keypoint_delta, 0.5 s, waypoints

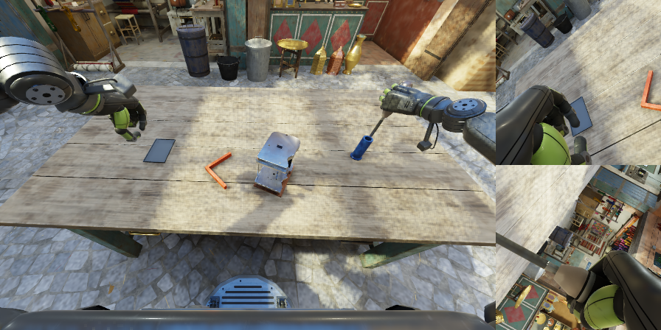R 498 329 579, 34 27 90, -94 6 34, 0, tips 16 42 123, 22 49 125, 6 43 122, -12 47 121, -27 46 108. L -279 299 354, 0 100 0, 0 0 -100, 5, tips 18 -33 107, 18 -61 108, 6 -44 74, -10 -40 66, -21 -39 60. Base. Head 0 50. Camera 581, 0 77 64, 100 0 0

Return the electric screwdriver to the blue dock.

R499524502501500499501501499t502523490i496477488m500497498l499499500 L500500499500500496500500505t500500500i500500500m500500500r500500500l500500500 B500500500
